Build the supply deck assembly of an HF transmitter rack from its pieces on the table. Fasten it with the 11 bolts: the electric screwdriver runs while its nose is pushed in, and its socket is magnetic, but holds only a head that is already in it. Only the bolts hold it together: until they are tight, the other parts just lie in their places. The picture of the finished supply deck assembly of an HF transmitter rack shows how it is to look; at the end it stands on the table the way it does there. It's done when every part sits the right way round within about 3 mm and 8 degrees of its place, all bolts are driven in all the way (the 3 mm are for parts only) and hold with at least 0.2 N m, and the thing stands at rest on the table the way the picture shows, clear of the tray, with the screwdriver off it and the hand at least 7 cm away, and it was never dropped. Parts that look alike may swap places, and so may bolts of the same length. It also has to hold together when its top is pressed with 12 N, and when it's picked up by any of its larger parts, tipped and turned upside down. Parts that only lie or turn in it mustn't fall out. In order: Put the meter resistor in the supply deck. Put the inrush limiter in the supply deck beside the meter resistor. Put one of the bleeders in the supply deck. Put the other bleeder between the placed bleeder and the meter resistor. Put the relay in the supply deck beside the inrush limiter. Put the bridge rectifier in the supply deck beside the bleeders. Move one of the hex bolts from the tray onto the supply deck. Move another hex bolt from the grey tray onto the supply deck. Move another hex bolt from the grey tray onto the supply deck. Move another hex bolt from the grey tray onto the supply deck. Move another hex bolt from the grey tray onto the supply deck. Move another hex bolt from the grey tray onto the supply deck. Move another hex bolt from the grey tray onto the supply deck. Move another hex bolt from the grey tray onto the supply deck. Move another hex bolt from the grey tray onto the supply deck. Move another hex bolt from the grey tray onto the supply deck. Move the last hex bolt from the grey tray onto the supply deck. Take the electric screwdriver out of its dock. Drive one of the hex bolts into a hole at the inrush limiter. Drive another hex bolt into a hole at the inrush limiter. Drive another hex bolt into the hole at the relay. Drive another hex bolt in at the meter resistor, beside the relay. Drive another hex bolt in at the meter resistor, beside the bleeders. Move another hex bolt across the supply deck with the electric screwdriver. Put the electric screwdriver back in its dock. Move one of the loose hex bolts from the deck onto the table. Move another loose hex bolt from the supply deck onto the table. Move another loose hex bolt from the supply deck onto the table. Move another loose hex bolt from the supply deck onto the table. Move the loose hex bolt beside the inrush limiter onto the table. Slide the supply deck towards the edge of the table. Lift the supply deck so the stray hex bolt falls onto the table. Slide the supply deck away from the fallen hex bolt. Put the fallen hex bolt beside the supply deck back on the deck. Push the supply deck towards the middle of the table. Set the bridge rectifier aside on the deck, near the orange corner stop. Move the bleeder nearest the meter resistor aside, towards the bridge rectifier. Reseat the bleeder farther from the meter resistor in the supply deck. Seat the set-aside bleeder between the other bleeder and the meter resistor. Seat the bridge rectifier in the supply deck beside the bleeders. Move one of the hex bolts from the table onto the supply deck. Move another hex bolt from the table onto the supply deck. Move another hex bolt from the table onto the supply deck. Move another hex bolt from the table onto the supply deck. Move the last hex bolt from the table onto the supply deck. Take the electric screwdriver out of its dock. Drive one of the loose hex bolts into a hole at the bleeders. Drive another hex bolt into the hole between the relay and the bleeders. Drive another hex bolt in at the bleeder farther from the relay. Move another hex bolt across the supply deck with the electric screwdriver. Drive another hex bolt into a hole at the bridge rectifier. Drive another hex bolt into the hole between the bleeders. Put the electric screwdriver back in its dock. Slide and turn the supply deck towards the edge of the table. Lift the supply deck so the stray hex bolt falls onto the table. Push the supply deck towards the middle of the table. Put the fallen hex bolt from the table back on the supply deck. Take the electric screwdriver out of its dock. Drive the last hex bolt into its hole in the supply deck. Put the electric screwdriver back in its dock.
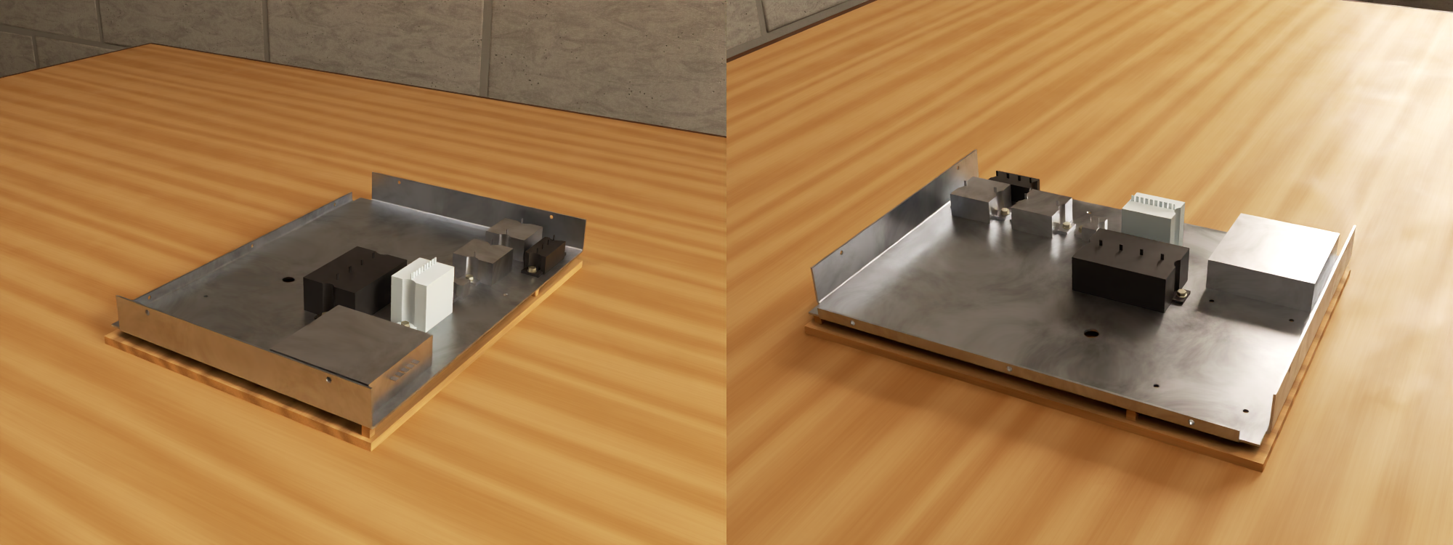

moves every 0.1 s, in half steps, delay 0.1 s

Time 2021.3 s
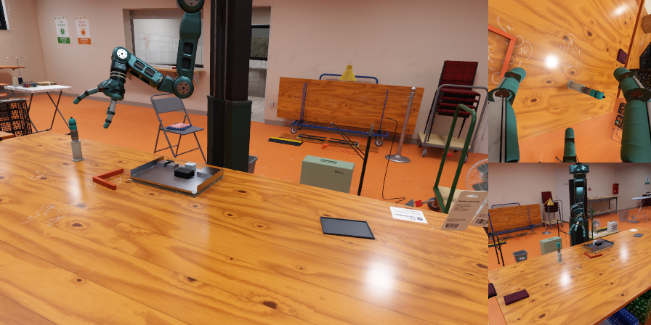C520 R357565555439579494434454559148t500416653i573542653m427542652e436539586

R533498480526440528500
R532498482527440527500
R530500480528440524500
R532500479528440521500
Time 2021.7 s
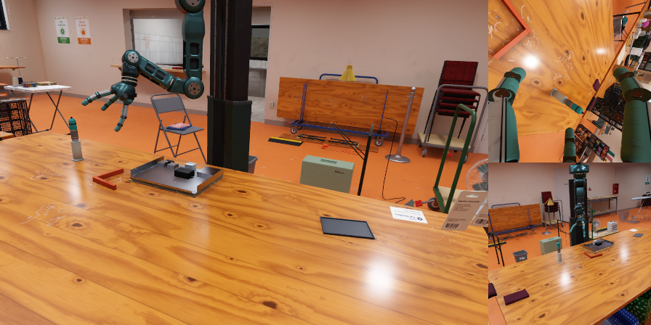C520 R364564551431569478428433516148t500416653i573542653m427542652e446539589

R532500479529440520500
R533502480531440518500
R533504480533440517500
R532508482533440514500
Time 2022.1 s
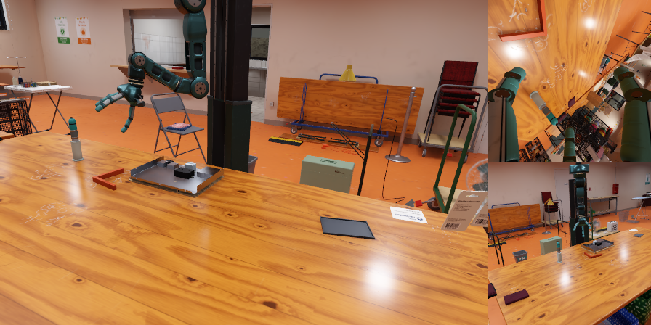C520 R371565546435566463441425471148t500416653i573542653m427542652e451539592

R530512483531438513500
R528514484533438512500
R528514484535438510500
R530516483533438509500
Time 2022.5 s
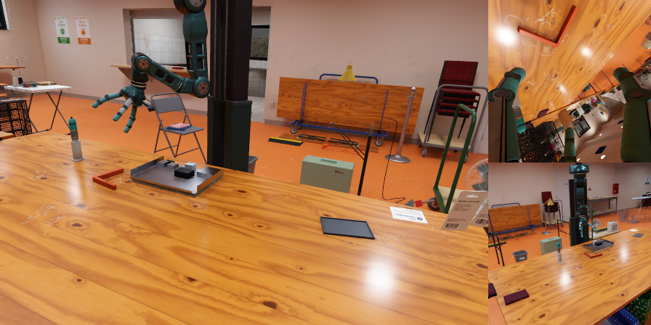C520 R378567542448571452471432432148t500416653i573542653m427542652e452539594

R530518483533440509500
R532520482535440507500
R532518482534438506500
R530518480532438504500
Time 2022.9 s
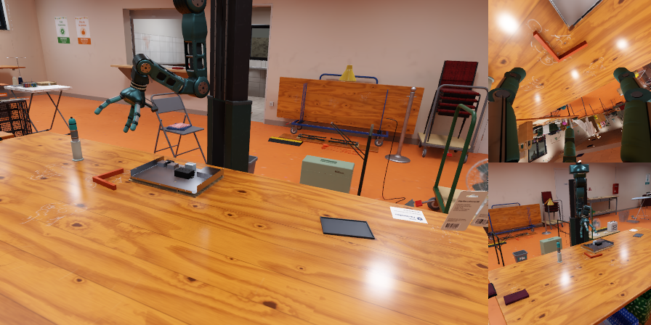C520 R385571538466580452510452413148t500416653i573542653m427542652e451539594

R532520482532438504500
R533518480532436504500
R533518478531436503500
R532516476530436501500
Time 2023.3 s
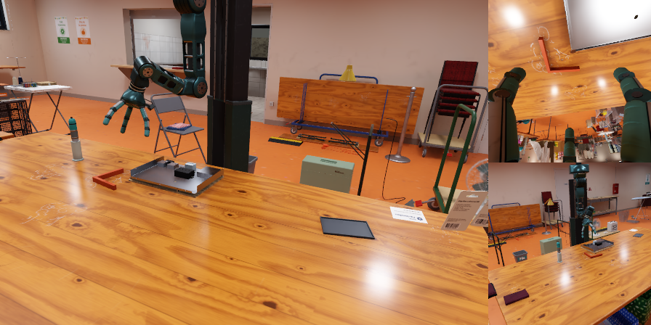C520 R392575534484590460551473418148t500416653i573542653m427542652e449539593

R534516475527436501500
R535514473525434502500
R534514472523434502500
R535514471521432501500
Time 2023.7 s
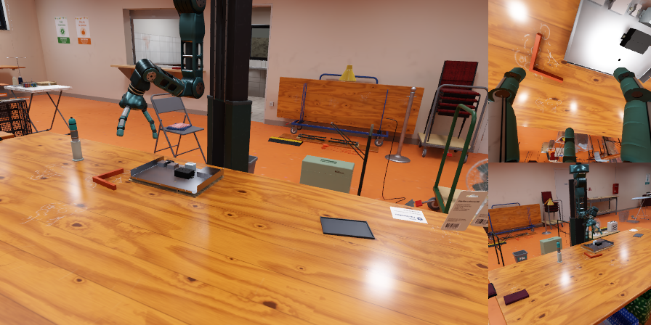C520 R399579529498597475584488447148t500416653i573542653m427542652e446539590

R537514472518432500500
R538516474514432501500
R539520472513432500500
R541520471511432501500
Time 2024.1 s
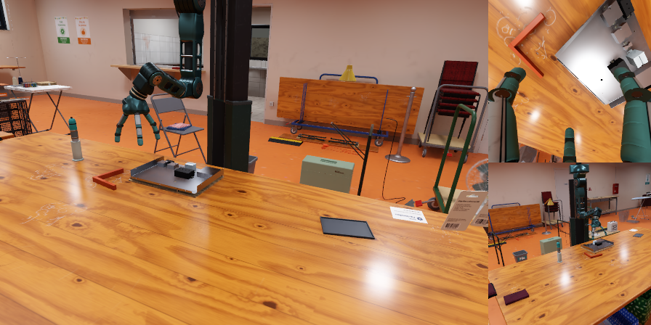C520 R407582524506599490600493493148t500416653i573542653m427542652e445539588

R541520471510430502500
R539520472507430502500
R539522475504430502500
R540522477500430503500
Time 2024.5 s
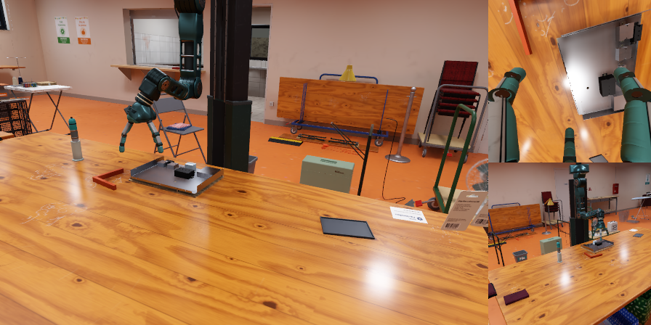C520 R416587518507600501590493543148t500416653i573542653m427542652e445539587

R542524478498430504500
R540524477497432505500
R536520478494440505500
R529516481493452504500
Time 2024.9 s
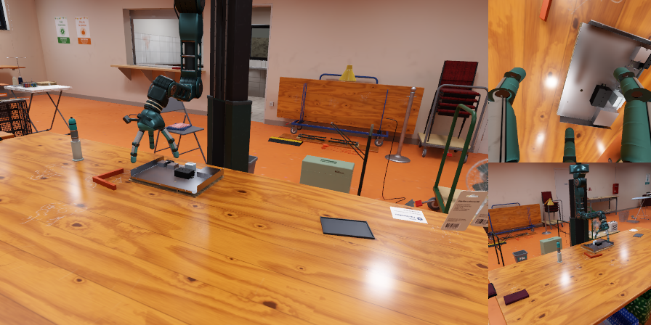C520 R424592513502600503558496581148t500416653i573542653m427542652e445539590

R519510489494466502500
R512508493497478503500
R506504495498488501500
hold
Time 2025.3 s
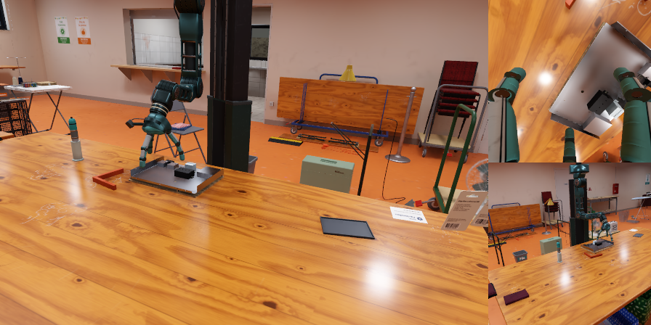C520 R428594510499600500538500592148t500416653i573542653m427542652e445539591

hold
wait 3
B499500500
B492500500
B481500500
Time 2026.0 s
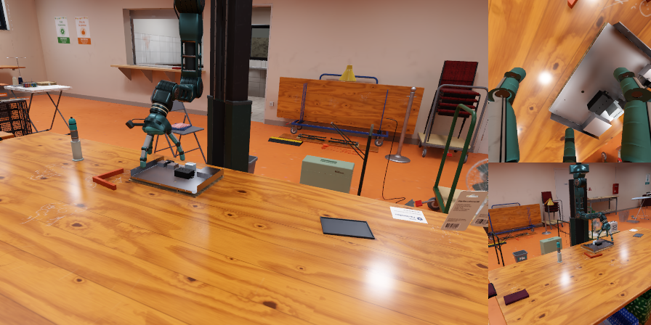C520 R428594510499600500538500593148t500416653i573542653m427542652e445539591

B468500498
R505496506 B457500496
R504496507498502501500 B448501496
B441501497
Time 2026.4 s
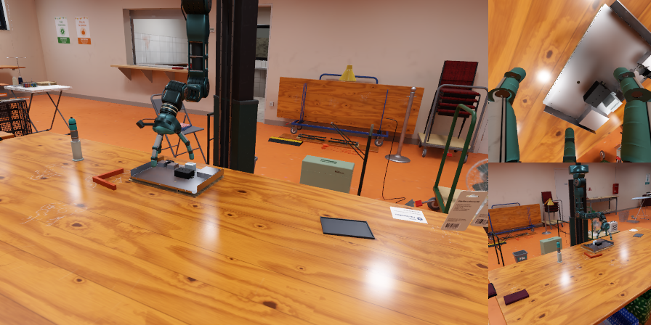C520 R438594516500600500537500593148t500416653i573542653m427542652e455539598

R501498502 B435501499
R503500497500498500500 B433500501
R506500498 B434500501
B436500501
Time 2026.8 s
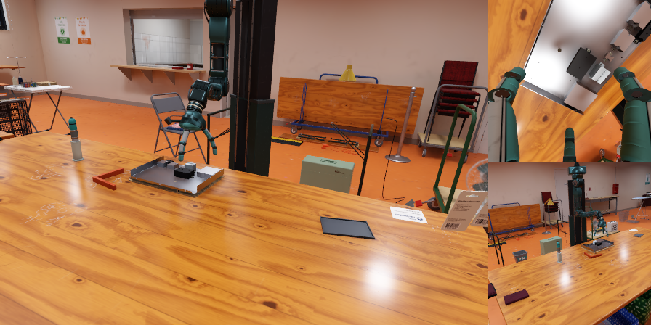C520 R459594533500600500538500593148t500416653i573542653m427542652e476539614

B441501500
R497500500 B448501500
B458500502
R497502497 B468500503
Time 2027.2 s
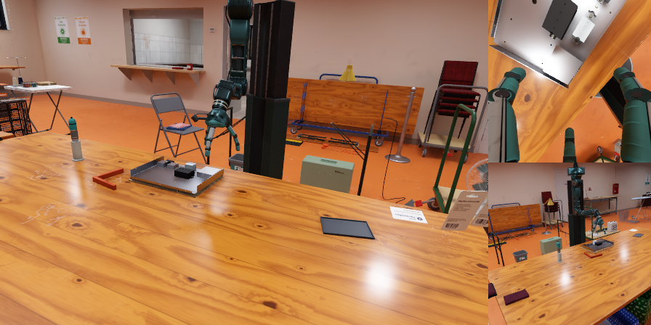C520 R480593548499600500537501593148t500416653i573542653m427542652e496539629

B480500501
R493502498 B492500499
B499500495
R487502500502502499500 B501500488
